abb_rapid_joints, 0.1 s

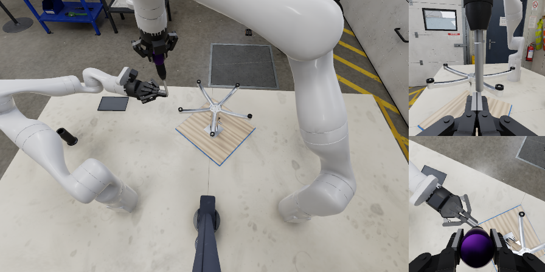R joints 46 37 -34 44 36 87 137, 444 187 1167, 33 16 -93, 43 -90 0, 36. L joints -58 82 -66 98 -17 65 117, 448 208 981, -17 -99 -1, -99 17 0, 0. Camera -93 4 1570, 51 3 -86, 6 -100 0
T_ROB_R: MoveAbsJ [45.9,37.5,-34.5,44.1,35.6,86.8,137.2], vmax, fine, tool0;
T_ROB_R: g_MoveTo 36.2;
T_ROB_L: MoveAbsJ [-58.1,82.2,-66.1,98.3,-16.7,64.8,117.2], vmax, fine, tool0;
T_ROB_L: g_MoveTo 0.0;

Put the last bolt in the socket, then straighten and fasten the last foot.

T_ROB_R: g_MoveTo 26.8;
T_ROB_L: MoveAbsJ [-58.1,82.1,-66.2,98.3,-16.8,64.8,117.2], vmax, fine, tool0;
T_ROB_L: g_MoveTo 15.0;
